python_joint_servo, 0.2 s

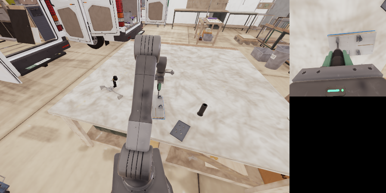R joints 16 51 63 -1 66 -95, 630 -232 158, 0 -1 -100, -98 18 0, 32. Torso joints 449. Base. Camera -86 -12 736, 73 -10 -68, -13 -99 0
arm.servo_j([0.276, 0.895, 1.104, -0.011, 1.143, -1.660])
arm.gripper.move(0.032)
torso.move(0.449)
base.move(0.000, 0.000, 0.000)

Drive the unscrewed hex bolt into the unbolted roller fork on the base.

arm.servo_j([0.276, 0.901, 1.104, -0.010, 1.140, -1.661])
arm.gripper.move(0.000)
